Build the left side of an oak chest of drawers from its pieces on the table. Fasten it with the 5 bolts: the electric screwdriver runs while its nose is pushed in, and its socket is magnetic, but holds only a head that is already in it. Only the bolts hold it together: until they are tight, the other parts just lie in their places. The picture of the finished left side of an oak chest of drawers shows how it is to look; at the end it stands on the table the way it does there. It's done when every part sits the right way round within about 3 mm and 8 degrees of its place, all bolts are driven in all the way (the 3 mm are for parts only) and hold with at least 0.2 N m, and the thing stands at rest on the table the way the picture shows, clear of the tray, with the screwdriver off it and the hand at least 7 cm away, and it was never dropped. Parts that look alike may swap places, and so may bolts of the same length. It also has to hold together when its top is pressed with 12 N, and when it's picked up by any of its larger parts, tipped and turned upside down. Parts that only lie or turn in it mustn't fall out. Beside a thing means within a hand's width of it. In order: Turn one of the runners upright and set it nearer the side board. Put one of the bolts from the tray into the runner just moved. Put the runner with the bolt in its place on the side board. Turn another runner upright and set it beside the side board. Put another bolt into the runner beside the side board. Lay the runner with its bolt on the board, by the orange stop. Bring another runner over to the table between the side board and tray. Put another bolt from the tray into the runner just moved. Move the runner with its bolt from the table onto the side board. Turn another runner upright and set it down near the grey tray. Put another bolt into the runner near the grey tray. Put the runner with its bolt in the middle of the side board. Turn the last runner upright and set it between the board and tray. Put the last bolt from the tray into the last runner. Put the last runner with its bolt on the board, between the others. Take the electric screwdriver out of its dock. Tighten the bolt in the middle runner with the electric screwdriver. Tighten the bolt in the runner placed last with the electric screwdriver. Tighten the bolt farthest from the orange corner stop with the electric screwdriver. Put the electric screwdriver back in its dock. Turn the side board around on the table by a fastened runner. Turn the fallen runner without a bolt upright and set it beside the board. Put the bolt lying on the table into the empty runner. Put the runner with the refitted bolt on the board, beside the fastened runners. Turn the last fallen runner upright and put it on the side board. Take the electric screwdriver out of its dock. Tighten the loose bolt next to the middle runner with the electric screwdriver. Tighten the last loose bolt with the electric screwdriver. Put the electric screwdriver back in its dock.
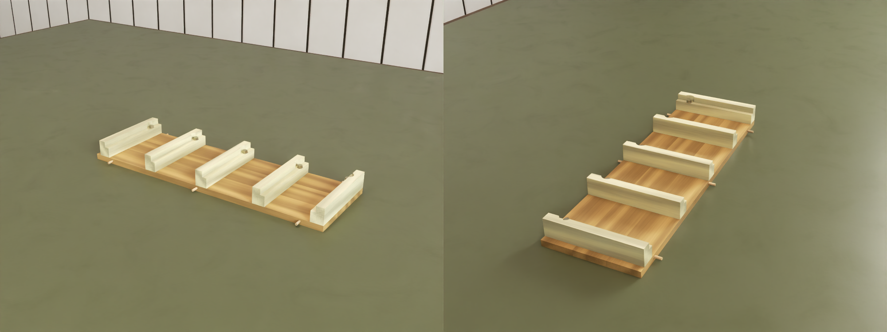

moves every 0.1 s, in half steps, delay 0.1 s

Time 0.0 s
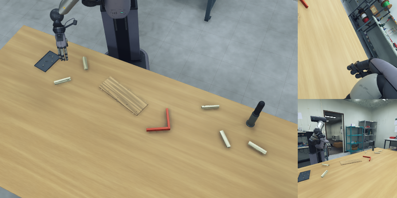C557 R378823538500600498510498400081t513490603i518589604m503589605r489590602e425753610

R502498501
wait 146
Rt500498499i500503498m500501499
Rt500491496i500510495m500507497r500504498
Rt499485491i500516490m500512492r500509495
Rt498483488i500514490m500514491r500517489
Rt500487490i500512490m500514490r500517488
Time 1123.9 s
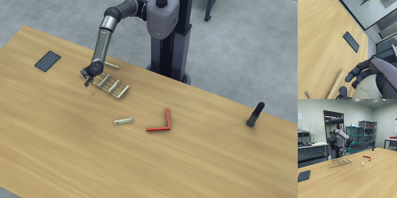C557 R410848511501600503418499557004t514527591i515552592m505536562r491534555e448776564

R500490500493428502500
R500496500492428501500
R500500500492428501500
R500504500492430501500e479464552
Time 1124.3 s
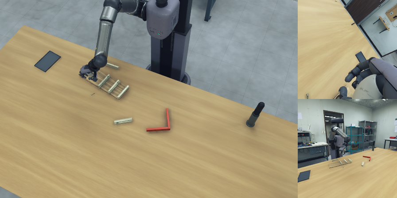C557 R409847511499600498401499515004t514527591i515552592m505536562r491534555e447767572

R502508501492430501500
R502512501490428500500
R500514500491428498500
R500516500491428496500e456496549
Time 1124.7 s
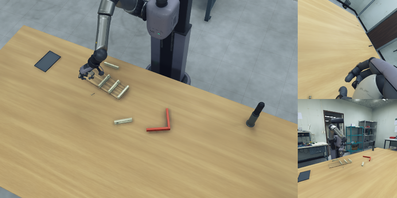C557 R408848511500600493402499480004t514527591i515552592m505536562r491534555e443763580

R500520500492428497500
R498520499491430496500
R498522499491430496500
R498524499491430496500e423536550
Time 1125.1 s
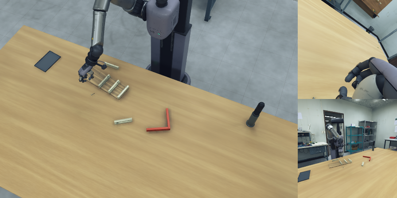C557 R407852510505599490418499443004t514527591i515552592m505536562r491534555e434764587

R498528499494430495500
R497530498495432494500
R497530498495432494500
R494532498495434494500
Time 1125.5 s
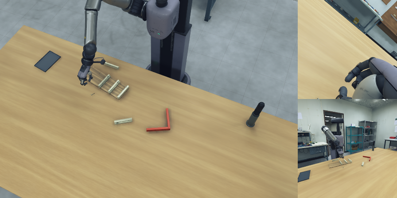C557 R406856509513599490446499416004t514527591i515552592m505536562r491534555e419775596

R494532498495434494500
R493532500496434492500
R493536500496430492500
R494542501498428493500
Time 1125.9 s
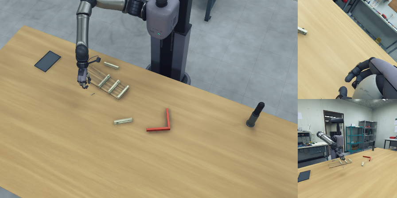C557 R405862508520598495479499402004t514527591i515552592m505536562r491534555e408795602

R497548498499428492500
R498550496499430492500
R501552496499436492500
R502550497498442493500
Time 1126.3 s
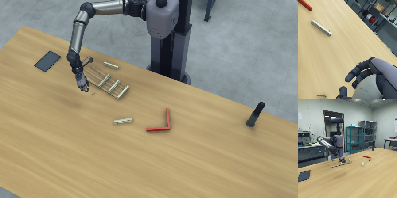C557 R404870508525597504518499402004t514527591i515552592m505536562r491534555e408808595

R504548498499450494500
R504546498501456496500
R504542498501466498500
R504534498501474498500
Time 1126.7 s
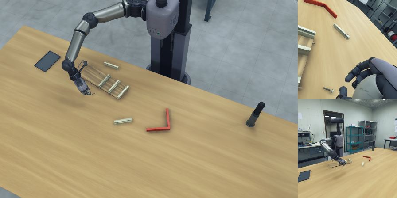C557 R404878507527596511545498411004t514527591i515552592m505536562r491534555e412817585

R504522501
R504510501500492500500
hold
hold
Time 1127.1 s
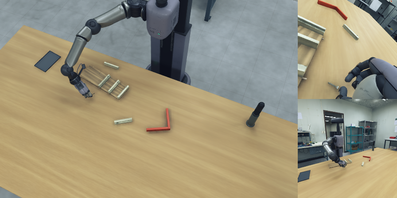C557 R404882507526596513553497415004t514527591i515552592m505536562r491534555e414819582

R502498501
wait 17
R506502502
R512506507
R516514509
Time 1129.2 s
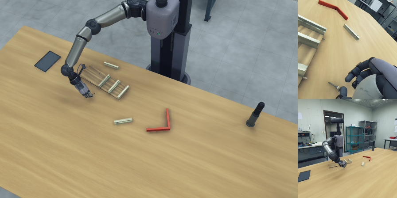C557 R405882507526596514553498415004t514527591i515552592m505536562r491534555e413819582

R517518510
R514520508502500501500
R509518504
R506512502
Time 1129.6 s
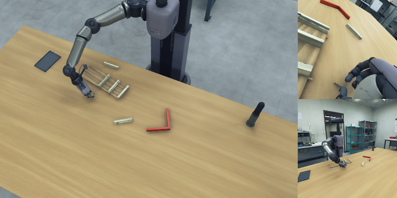C557 R407886508526596514553498415004t514527591i515552592m505536562r491534555e413820584

R504506501
hold
hold
hold
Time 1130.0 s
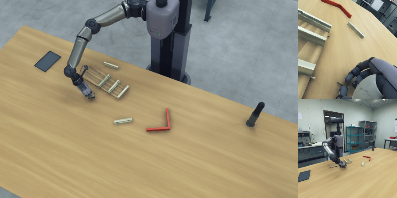C557 R407887508526596514553498415004t514527591i515552592m505536562r491534555e413820584

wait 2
R502500501
R502504501
R502506501
hold
R500502500497500500500
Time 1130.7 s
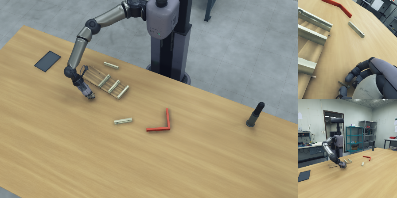C557 R407888509526596514553498415004t515527591i515552592m505536562r491534555e413821583

hold
R502498501500500500500
R503498500
hold
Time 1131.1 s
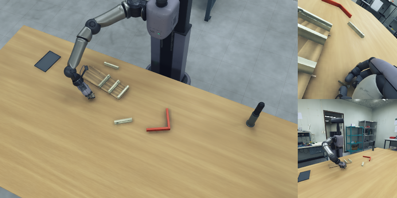C557 R407888509526596514553498415004t515527590i515552592m505536562r491534555e413821584

hold
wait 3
Rt500504500i501495500
hold
Rt500504500i501495500
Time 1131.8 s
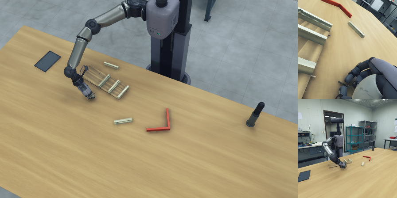C557 R407888508526596514553498415000t515530591i516549592m505536562r491534555e413821583

Rt500503500i500495500
Rt500503500i500495500
Rt499503500
Rt500503500
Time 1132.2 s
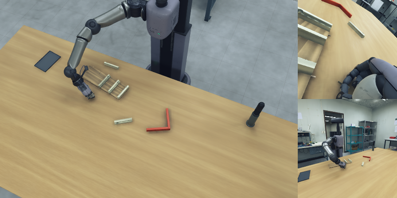C557 R407888508526596514553498415000t515533591i516544592m505536562r491534555e413821583

Rt500500499i500498499
Rm500501499r500500498
Rm500500498
Rt500501500i500498499r500500498
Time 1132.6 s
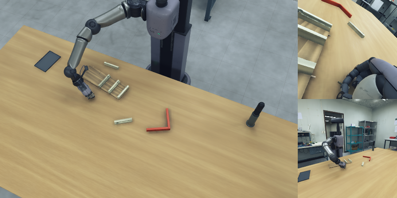C557 R407888508526596514553498415000t515532590i516544592m505536561r491534554e413821583

Rt500502500m500500498
Rr500500499
hold
hold
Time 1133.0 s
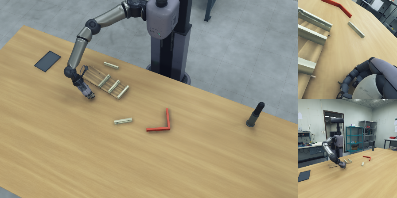C557 R407888508526596514553498415000t515533591i516543592m505536559r491534553e413821583

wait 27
R502498501
R502488501
R502476501
R502462501498508493500
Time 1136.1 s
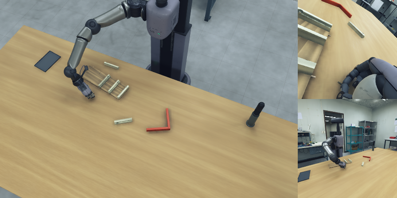C557 R407887508526596514553498415000t515533591i516543592m505536559r491534553e413820584

R502456501496518485500
R500452500496530475500
R500452500498540466500t501502499
R500454503500546457500
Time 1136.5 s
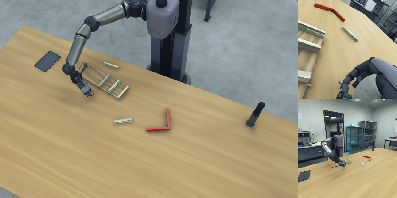C557 R407880508535593509543493410000t515533591i516543592m505536559r491534553e410818589

R502456504502550451500
R504462505506550449500
R504466505510550447500
R505470504511548446500
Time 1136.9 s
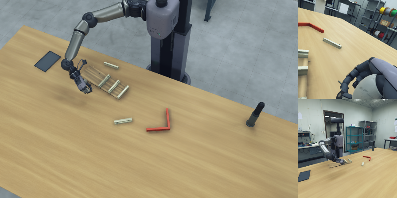C557 R408874509560580497514486402000t515533591i516543592m505536559r491534553e407818596

R506474502512546444500
R508478503515544444500
R508480503518542443500
R508484503518542443500
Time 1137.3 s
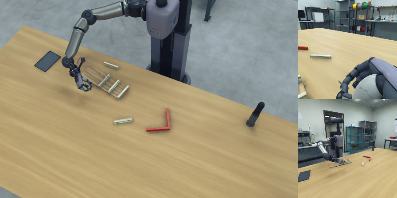C557 R410869509581556483482496402000t515533591i516543592m505536559r491534553e406819603

R508486503519540442500
R508488503520538440500
R510488503520536440500
R510488503521534438500
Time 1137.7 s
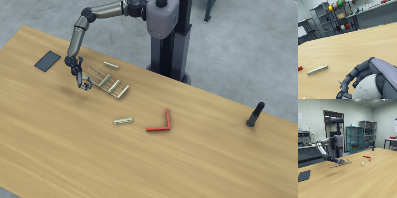C557 R412866510590533470465513407000t515533591i516543592m505536559r491534553e405820608

R512490504521532438500
R512490504524530438500
R514492505524530438500
R514492505524530438500
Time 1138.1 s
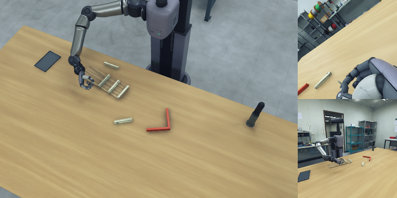C557 R414864510590506456458538418000t515533591i516543592m505536559r491534553e404820612

R515494504524528438500
R515494504524526438500
R515494504525526436500
R515494504525524436500
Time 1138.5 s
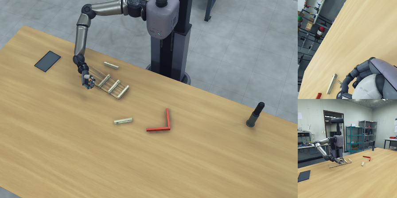C557 R417862510579482442464563431000t515533591i516543592m505536559r491534553e404820616

R516494502525524436500
R516494502525524436500e500504520
R516496502528522436500
R518496503528522436500
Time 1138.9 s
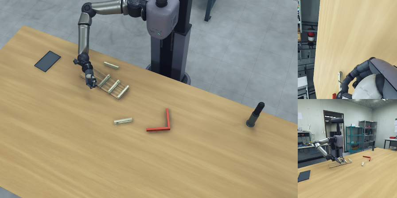C557 R419860510561466428482582445000t515533591i516543592m505536559r491534553e404820619

R519496502528522436500
R519496502527522438500
R520496503527520438500
R519496502528520436500
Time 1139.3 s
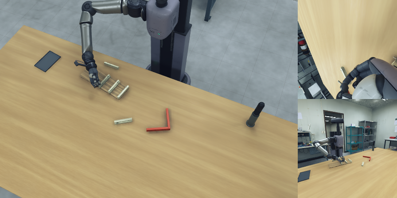C557 R421858509534460415512591461000t515533591i516543592m505536559r491534553e404820621

R519496502528522436500
R520494500528522436500
R520494500530522437500
R520494500530520437500
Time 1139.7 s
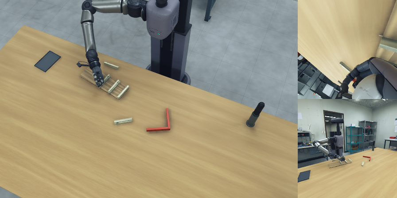C557 R422857509512464407537588471000t515533590i516543592m505536559r491534553e404819623

R517496500531520438500
R517498500531522438500
R517498500533524440500
R518500499536524442500
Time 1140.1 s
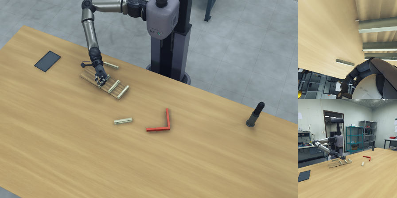C557 R424857509491481402563574479000t515533590i516543592m505536559r491534553e404817623

R518500499536524442500
R518504499536524442500t499501499
R517508498536526442500
R515510496535526444500
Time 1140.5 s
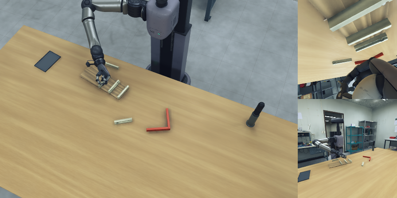C557 R425858508475506403582554482000t515533590i516543592m505536559r491534553e404815622

R515512496536526445500e499490482
R512514497534526451500
R510514497532524457500
R510518497529520464500t501501499
